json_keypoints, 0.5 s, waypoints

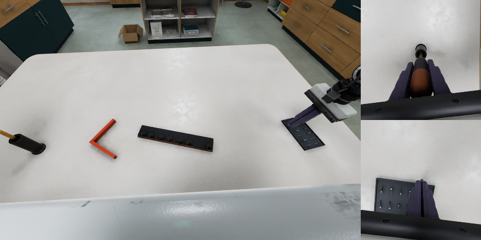R 422 -489 41, 4 13 -99, 98 20 7, 2. L 379 554 212, 0 0 -100, -100 0 0, 32. Base. Camera 141 -3 523, 56 -3 -83, -5 -100 0
{"right": {"points": [417.5, -504.7, 160.2, 411.6, -491.0, 40.6, 432.8, -486.7, 42.0]}, "left": {"points": [378.9, 553.9, 332.1, 352.8, 553.6, 212.1, 404.9, 553.5, 212.1]}, "base": [0.0, 0.0, 0.000]}

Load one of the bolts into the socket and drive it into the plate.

{"right": {"points": [372.6, -437.4, 146.2, 380.5, -369.2, 47.2, 400.3, -369.6, 50.6]}, "left": {"points": [377.0, 538.3, 379.1, 355.9, 537.7, 259.1, 398.0, 538.8, 259.1]}, "base": [0.0, -0.1, 0.000]}
